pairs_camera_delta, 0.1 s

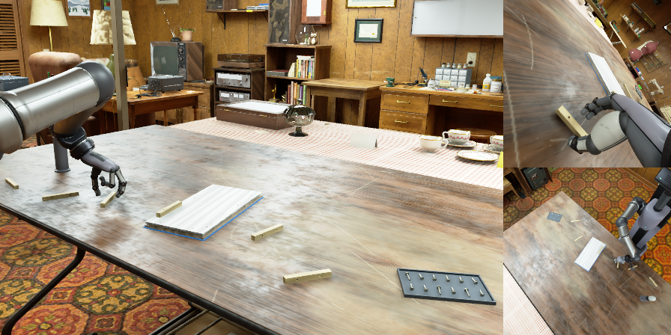R -374 64 1258, -1 96 27, 100 2 -4, 39, tips 12 13 105, 20 64 106, 6 66 105, -9 34 55. Base. Camera 438, 1 -96 -27

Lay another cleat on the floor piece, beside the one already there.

position x=+1 y=+7 z=+8 grip=-7 thumb thumb_x=+0 thumb_y=+4 thumb_z=+0 index index_x=+0 index_y=-3 index_z=+0 middle middle_x=+0 middle_y=-5 middle_z=+0 ring ring_x=+0 ring_y=+0 ring_z=+0
